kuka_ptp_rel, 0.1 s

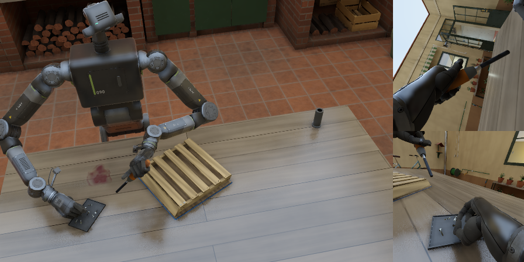R joints 27 53 -55 87 132 -26 -51, 443 -178 28, -2 62 -78, 84 44 33, 0, tips 18 40 106, 19 53 108, 7 45 63, -10 43 56, -22 42 51. L joints 26 38 -53 123 -27 -45 28, 496 90 205, 84 10 -53, -44 69 -57, 0, tips 65 -96 78, 21 -31 74, 6 -28 62, -11 -27 57, -28 -40 70. Torso joints 324. Base. Camera 1534 163 1415, -72 10 -68, 18 98 -4

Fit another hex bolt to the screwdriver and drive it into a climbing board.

R: PTP_REL {A1 0.45, A2 0.78, A3 -2.12, A4 1.15, A5 1.11, A6 3.76, A7 6.31}
R: GRIP(0.2)
L: PTP_REL {A1 0.21, A2 -1.65, A3 -0.53, A4 -0.60, A5 -0.41, A6 -0.73, A7 -0.61}
